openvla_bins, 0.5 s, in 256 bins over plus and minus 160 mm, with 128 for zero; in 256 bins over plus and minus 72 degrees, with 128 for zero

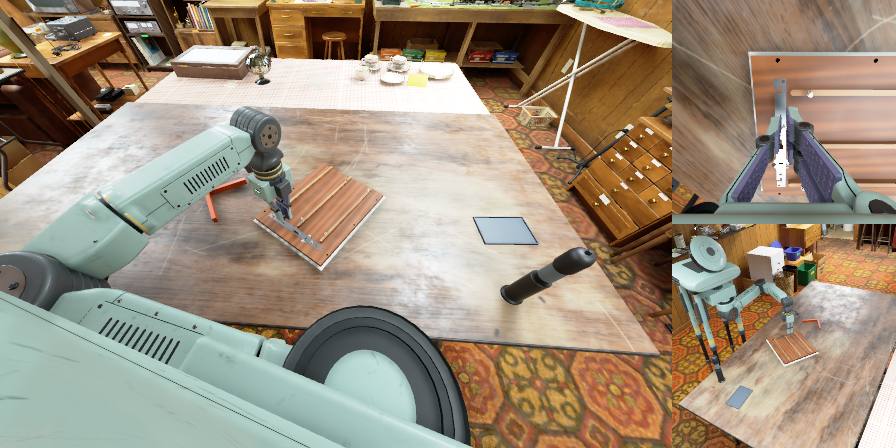R -148 -28 615, 0 59 80, 61 -64 47, 6. Base. Head 19 53. Camera 1294, 0 -60 -80

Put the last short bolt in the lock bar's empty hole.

125 133 132 128 128 128 1 128 128 128 128 128
